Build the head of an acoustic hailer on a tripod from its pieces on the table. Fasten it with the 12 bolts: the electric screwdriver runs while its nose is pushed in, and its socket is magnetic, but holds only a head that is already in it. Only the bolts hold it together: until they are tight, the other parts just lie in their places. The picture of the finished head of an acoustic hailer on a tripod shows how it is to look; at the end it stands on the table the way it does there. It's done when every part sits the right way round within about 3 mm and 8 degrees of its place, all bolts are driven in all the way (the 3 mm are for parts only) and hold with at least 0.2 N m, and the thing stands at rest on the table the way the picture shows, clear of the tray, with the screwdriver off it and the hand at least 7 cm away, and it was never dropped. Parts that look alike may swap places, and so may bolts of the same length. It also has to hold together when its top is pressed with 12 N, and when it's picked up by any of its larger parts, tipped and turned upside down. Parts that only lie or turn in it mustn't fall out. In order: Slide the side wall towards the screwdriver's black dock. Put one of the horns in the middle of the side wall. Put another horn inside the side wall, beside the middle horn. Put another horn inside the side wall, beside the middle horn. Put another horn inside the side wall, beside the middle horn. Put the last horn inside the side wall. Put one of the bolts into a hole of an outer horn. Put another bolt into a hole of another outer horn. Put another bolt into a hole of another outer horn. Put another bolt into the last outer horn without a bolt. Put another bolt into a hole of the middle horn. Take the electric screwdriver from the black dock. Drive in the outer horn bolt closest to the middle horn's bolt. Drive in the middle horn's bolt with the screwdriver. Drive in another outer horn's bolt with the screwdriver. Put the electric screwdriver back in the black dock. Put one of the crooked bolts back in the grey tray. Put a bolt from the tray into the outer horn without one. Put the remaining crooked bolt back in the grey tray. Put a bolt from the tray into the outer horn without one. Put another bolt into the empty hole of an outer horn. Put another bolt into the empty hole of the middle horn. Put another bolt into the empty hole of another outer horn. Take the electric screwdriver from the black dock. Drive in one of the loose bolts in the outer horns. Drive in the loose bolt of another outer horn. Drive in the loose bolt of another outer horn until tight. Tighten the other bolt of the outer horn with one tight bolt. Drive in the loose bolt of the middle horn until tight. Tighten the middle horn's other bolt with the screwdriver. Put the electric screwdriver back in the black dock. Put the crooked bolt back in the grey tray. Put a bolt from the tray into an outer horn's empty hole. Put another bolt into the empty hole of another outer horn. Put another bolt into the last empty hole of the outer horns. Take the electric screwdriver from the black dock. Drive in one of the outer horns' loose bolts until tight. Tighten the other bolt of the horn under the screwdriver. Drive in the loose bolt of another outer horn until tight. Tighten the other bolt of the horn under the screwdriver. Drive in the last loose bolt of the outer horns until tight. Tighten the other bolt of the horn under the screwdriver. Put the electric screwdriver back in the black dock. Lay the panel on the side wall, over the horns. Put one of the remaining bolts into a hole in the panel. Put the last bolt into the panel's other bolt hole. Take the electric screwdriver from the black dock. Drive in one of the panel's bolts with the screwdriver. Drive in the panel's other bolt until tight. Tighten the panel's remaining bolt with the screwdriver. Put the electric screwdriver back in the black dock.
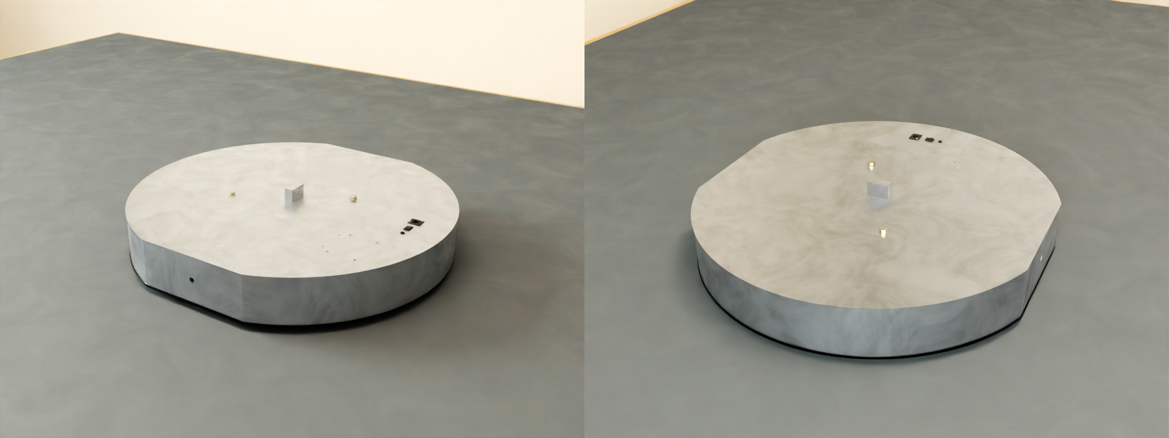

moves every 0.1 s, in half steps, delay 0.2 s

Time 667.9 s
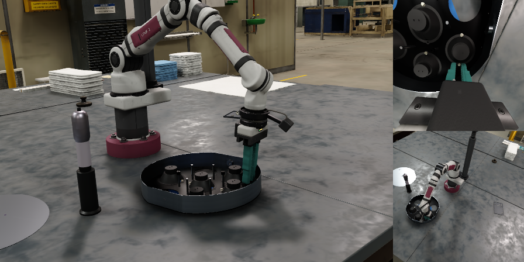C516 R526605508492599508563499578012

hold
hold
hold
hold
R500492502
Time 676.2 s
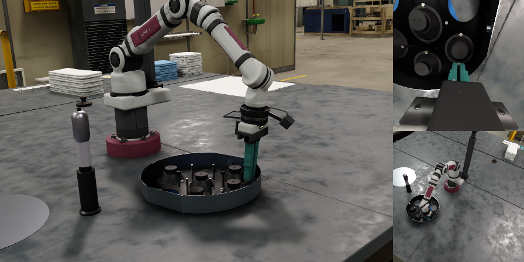C516 R526603508492599508563499578006

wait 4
R500494500
R500474500
R500454504500498500500
R503440512502492498500
R504440532504484496500
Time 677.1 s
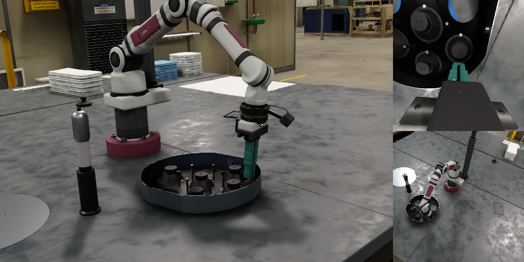C516 R526600508492599508562499578006

R508452568506472492500
R510470598505464490500
R511486614507460488500
R511498618509458487500
R513504617511456485500
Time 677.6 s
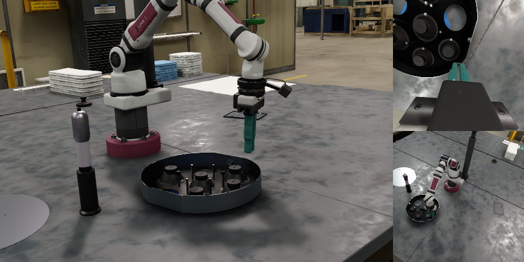C516 R528588523497600508544494590006

R515506617513454485500
R517506617513452485500
R515506615513452485500
R511506618513450483500
R509506618515450483500
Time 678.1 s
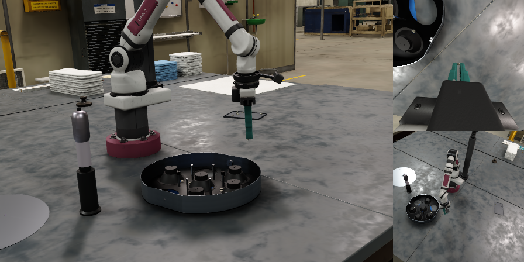C516 R533589553504599516504484599006

R507506618515450483500
R509506620517450483500
R511506622519448483500
R511506622519448483500
R509504622519450483500
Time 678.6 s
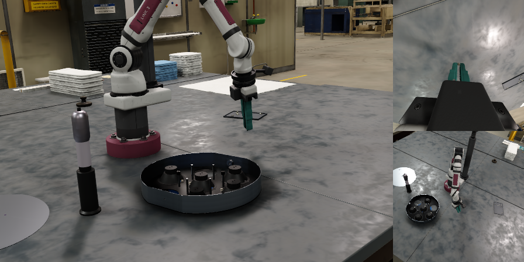C516 R535590583508595530459476588006

R509504618521450481500
R509504620523450481500
R511504620525452480500
R509504622527454482500
R509504622529456482500
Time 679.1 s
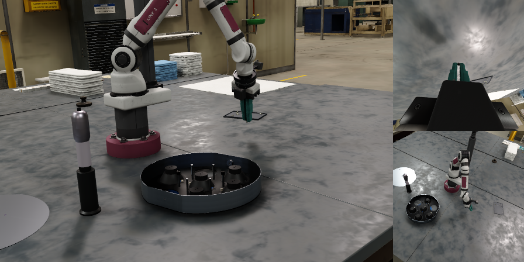C516 R538592618503587549419474553006

R507502622531456482500
R507502622531460482500
R505502622533464482500
R505502622535466482500
R507504618537468484500
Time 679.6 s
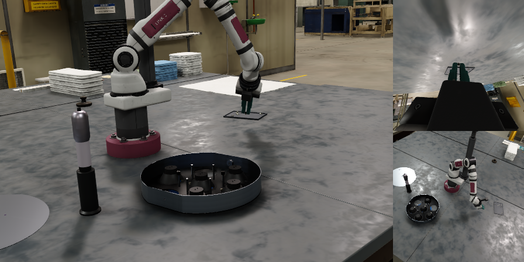C516 R540592646494575566404478517006

R507506618537472486500
R509512612537478488500
R508520604537482490500
R507528586534488492500
R506532564526492494500
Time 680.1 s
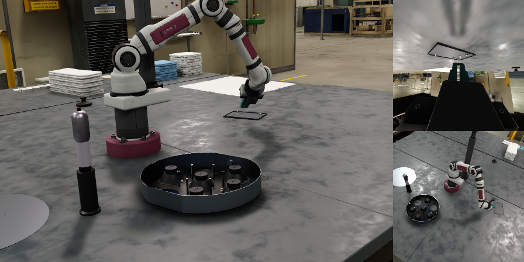C516 R541594675482553583402489486005

R504536536518496497500
R503536516510498497500
R502532504
R502524500
hold
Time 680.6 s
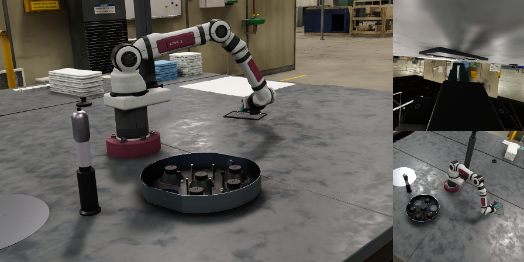C516 R542602687478539590402496478005

hold
R500500500
hold
R500500500502500500514
R500500500502500500507
R500500500500500500500
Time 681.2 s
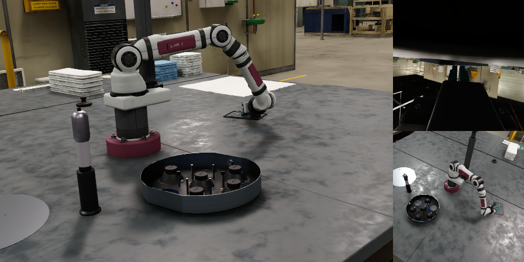C516 R543604686479539590402496479005

hold
hold
hold
hold
hold
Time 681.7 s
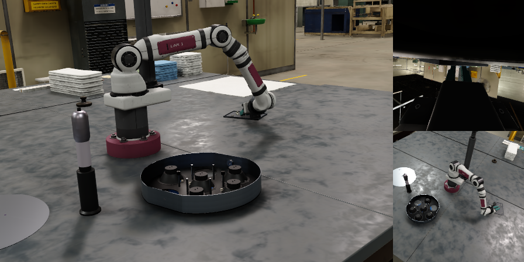C516 R543604686479539590402496479012

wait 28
R500498500
R500486500500502500500
R500478500500504500503
R498482502500506500500
R498492502500506500500
R498504502500506500495
R500512502
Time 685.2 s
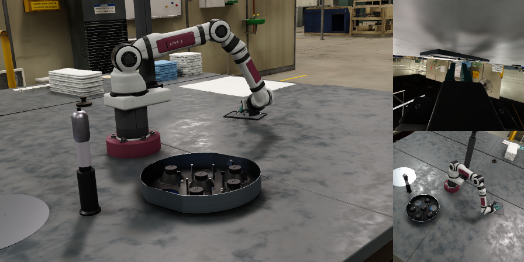C516 R542601687482539590402496482015

hold
hold
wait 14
R500502500
R500506500
R502510498
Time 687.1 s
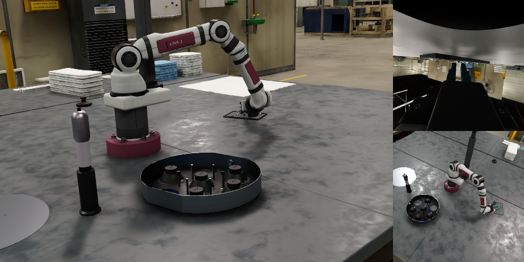C516 R542603687484539591401496484010

R502510498
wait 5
R500502500
hold
R500504500
hold
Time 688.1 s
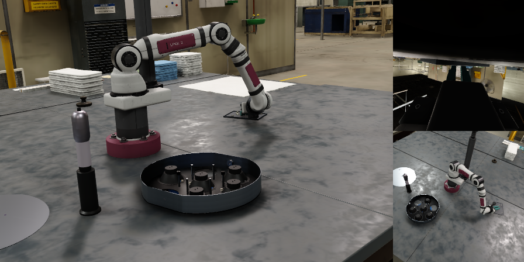C516 R543604687484538591401496484010

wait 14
R498504500498500500496
hold
hold
R500504500500500500504
hold
R500504500498500500504
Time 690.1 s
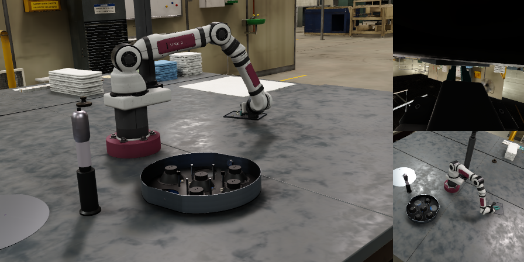C516 R543604687484538591401496484010

R498504500498500500504
hold
hold
hold
hold
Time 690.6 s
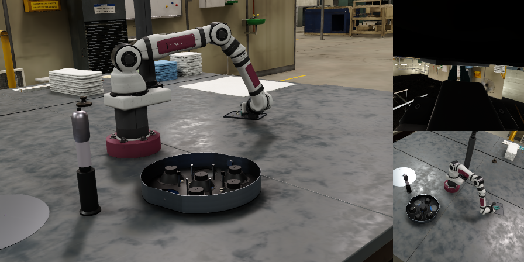C516 R543604687484538591401496484006

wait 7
R500490500498500500500
R500470498496502500500
R499454476488504503500
R497450444476506505500
R497458416468510508500
R496472400465514510500
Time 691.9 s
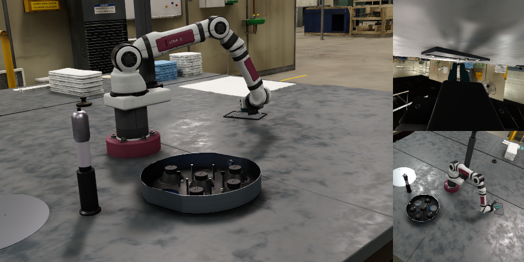C516 R542598683486543589401495487006

R493486390465520512500
R491494382465524514500
R491496382465528516500
R493498384465530518500
R493500386467534518500
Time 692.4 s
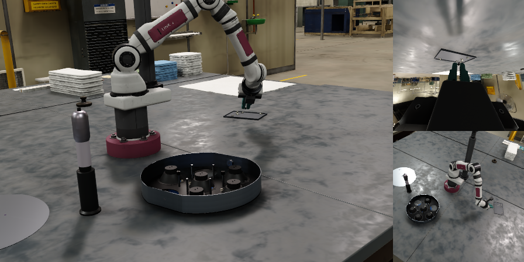C516 R541592657495566575402484508006

R491500382469538518500
R489500380471540520500
R487500381473542520500
R487498383475544520500
R489494382477546519500
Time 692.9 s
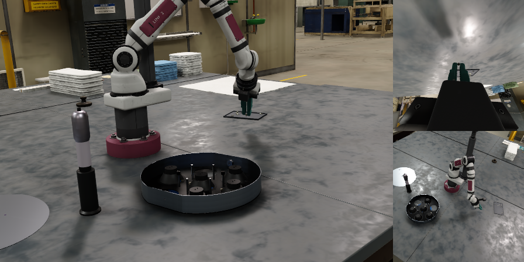C516 R539592624505584554416475547006

R491494380479548519500
R491498380479548519500
R491498382481550519500
R491496382481550519500
R491494382483550519500
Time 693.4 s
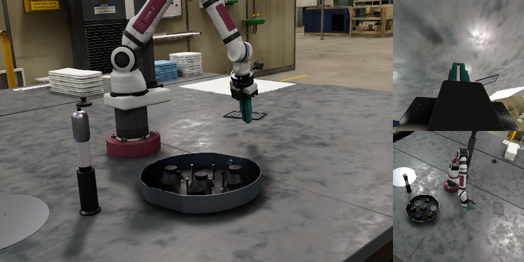C516 R536591596510592538443474578006

R489498380485550519500
R487498381485550517500
R485498379485550517500
R485498379487548519500
R485498381487548519500
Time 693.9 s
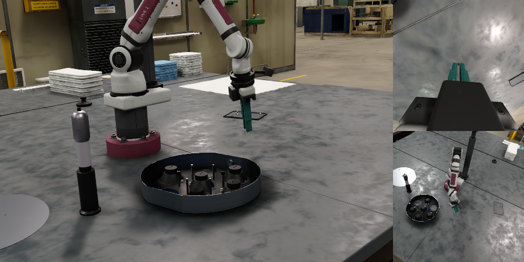C516 R533589566509597523486479597006

R485496383487546517500
R487494385489546517500
R485494387491544517500
R483498387491544517500
R484504391491540515500
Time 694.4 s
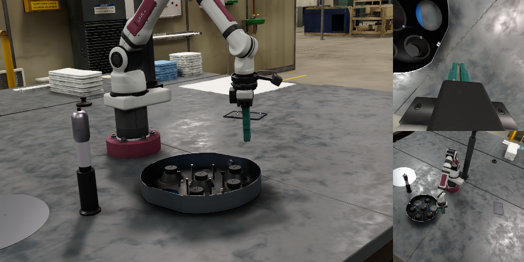C516 R529588536501599513529487595006

R486512397493536514500
R489524417493530512500
R490536436495526510500
R494540462494516506500
R497536482496508502500
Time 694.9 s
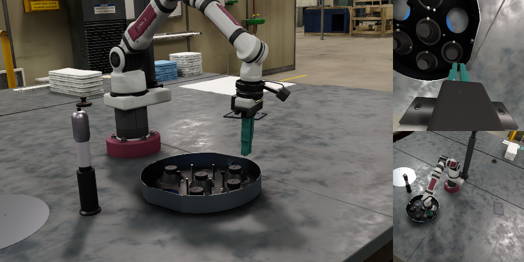C516 R525591512492599510558497581006

R500524494
R500512498500502500500
hold
hold
hold
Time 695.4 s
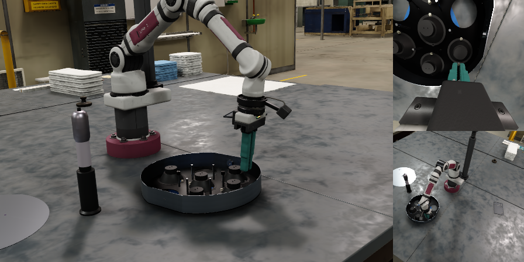C516 R524598508491599509563499578006

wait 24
R502502500
R504512498
R510530495
R510536495
R506524498
hold
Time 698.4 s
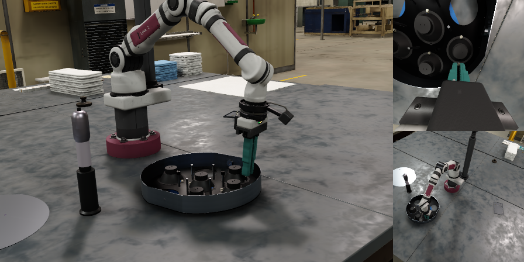C516 R526602508491599509563499578006

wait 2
R500500500
hold
R500502500
R500504500
R500506500
R500506500
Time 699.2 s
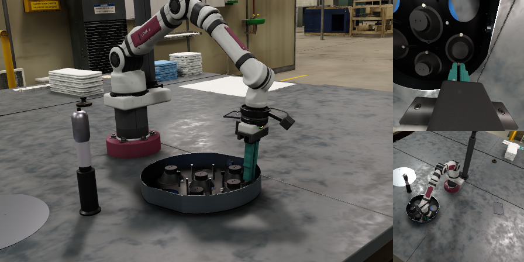C516 R526604508491599509563499578006

R500506500
R500506500
R500506500
R500506500
R500508500
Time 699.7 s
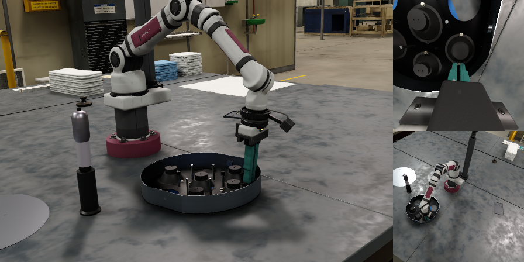C516 R526605507491599509563499578006

R500506500
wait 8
R502504500
hold
hold
hold
hold
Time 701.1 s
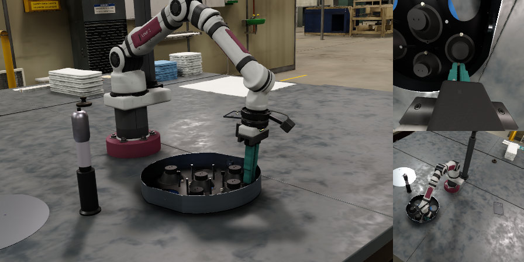C516 R526605507491599509563499578006

hold
hold
R500504500
R500504502
hold
hold
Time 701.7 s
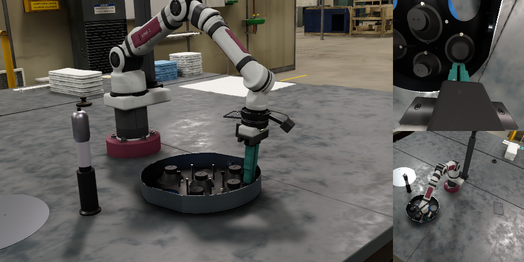C516 R526605507491599509563499578006

hold
R500504500
hold
hold
hold
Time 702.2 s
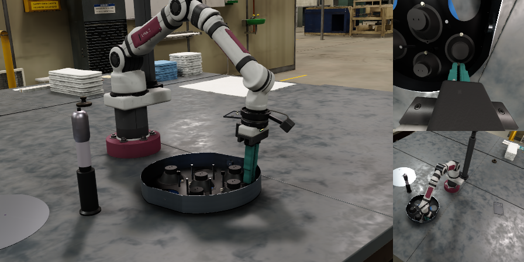C516 R526605507491599509563499578006

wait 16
R500502500
hold
R500500502
hold
hold
hold
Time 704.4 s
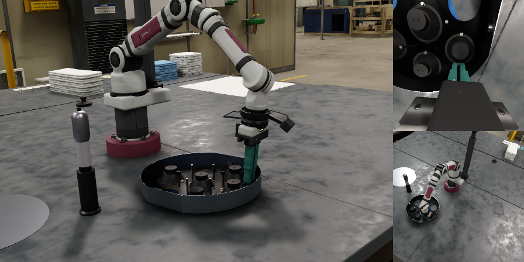C516 R526605507491599508563499578006

hold
hold
hold
R500500500500500500514
R500500500500500500506
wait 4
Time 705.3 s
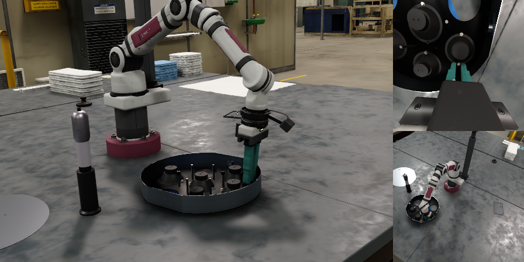C516 R526605508491599508563499578012

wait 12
R500486502
R496466504
R496460504
R496468502
R496482502
hold
R500498500
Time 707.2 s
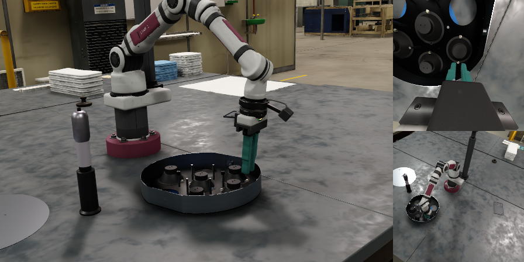C516 R525598508491599508563499578012

hold
hold
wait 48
R500498502
R500484506500494500500
R501468516502486500500
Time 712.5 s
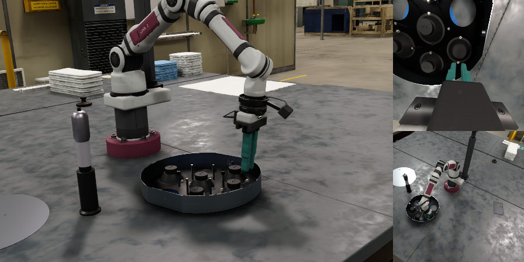C516 R525597508491599508563499578012

R500460542502474500500
R500462570502462500500
R501476592502452500500
R500490604504446500500
R503500612504442500500
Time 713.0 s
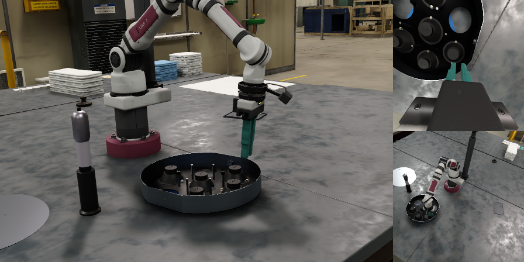C516 R526589519490599507545499589012

R503502612504440500500
R503504614506438500500
R503506614506436502500
R505506616506434502500
R505506616506434502500
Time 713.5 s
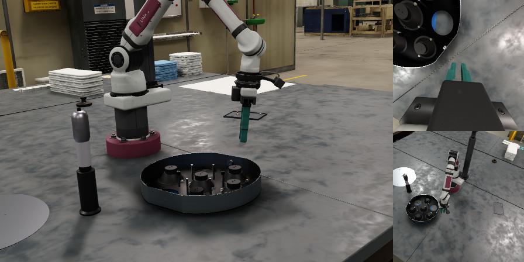C516 R527589548488599503493497600012

R503506618506432502500
R503506616506430502500
R501504616508430502500
R503502614508430502503
R503502612506430502500
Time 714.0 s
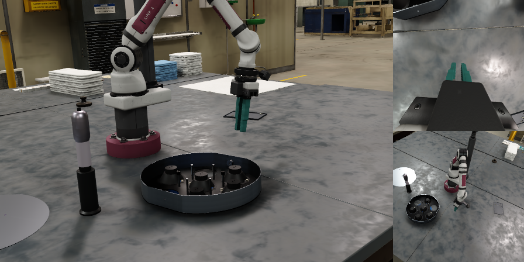C516 R529591578486599497438494578012

R503502612506430504496
R503500612506430504500
R505500614508428504500
R503504616506430504500
R503508618506430504500
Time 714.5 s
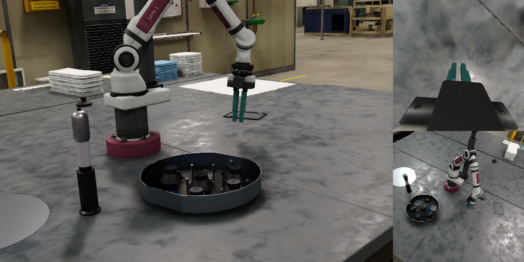C516 R529591607487599491404490527010

R503506618506430504500
R501504614506432504500
R501504612506434506500
R501504610504434506500
R503506610504436504500
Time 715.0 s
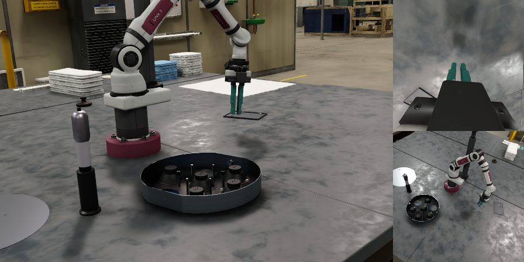C516 R529592637490599487407486467010

R505506612504436504500
R505510614504438504500
R505512614504442506500
R504518608504448504500
R502522598504452504500
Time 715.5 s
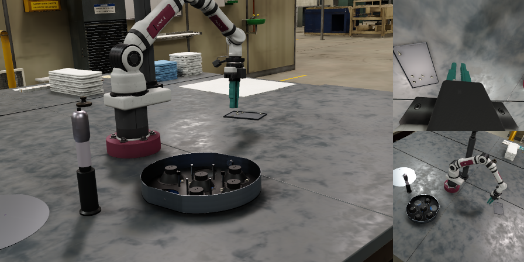C516 R529593665494598483439483422010

R501532578504460502500
R503540558502470502500
R504540532502480500500
R503534514502488500500
R502520504
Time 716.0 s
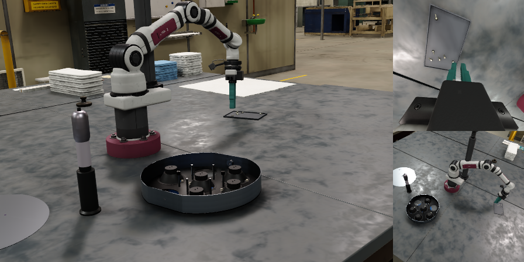C516 R529601685497598482470482406010

hold
R500500502502500500500
hold
R502500500
hold
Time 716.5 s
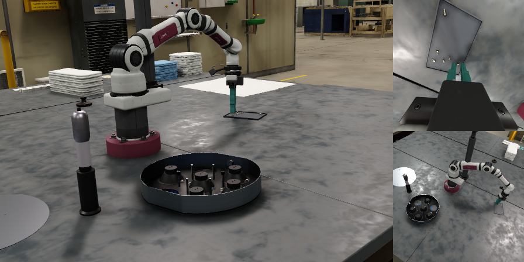C516 R529604686497598483474483405010

hold
hold
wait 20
R500508500
R500516500
R500516500
